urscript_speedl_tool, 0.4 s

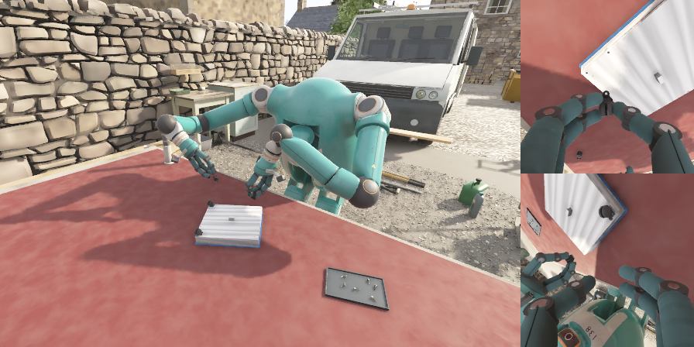R -181 419 899, 67 71 -20, -47 62 63, 28, tips 0 -23 146, 12 22 147, -12 22 146. L -14 457 810, -36 93 9, -69 -20 -70, 11, tips 0 14 145, 12 -13 146, -12 -13 146. Base. Camera 1312, 1 43 90, 100 -2 0

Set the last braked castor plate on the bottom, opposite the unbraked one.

speedl(in_tool([0.000, 0.000, 0.000, 0.00, 0.00, 0.00]), a=5) # right
rq_move(198) # right
set_thumb([0.000, 0.000, 0.000]) # right
set_index([0.000, 0.000, 0.000]) # right
set_middle([0.000, 0.000, 0.000]) # right
speedl(in_tool([0.098, 0.058, -0.015, 0.10, 0.34, -1.19]), a=5) # left
rq_move(255) # left
set_thumb([0.000, 0.000, 0.000]) # left
set_index([0.000, 0.000, 0.000]) # left
set_middle([0.000, 0.000, 0.000]) # left
set_base([0.000, 0.000, 0.000])
